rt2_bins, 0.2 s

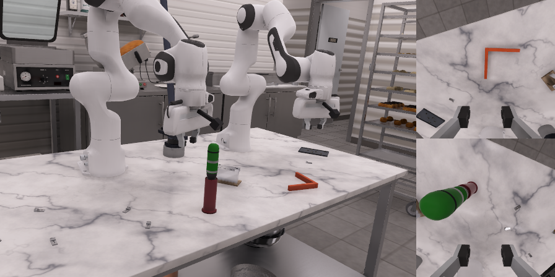R 515 -304 990, -1 1 -100, 33 -94 -1, 42. L 555 273 993, 0 0 -100, -26 -97 0, 42. Camera 1328 -910 1257, -74 62 -25, 63 77 6

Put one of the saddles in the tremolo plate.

0 132 103 102 127 129 151 121 109 155 108 128 128 112 121
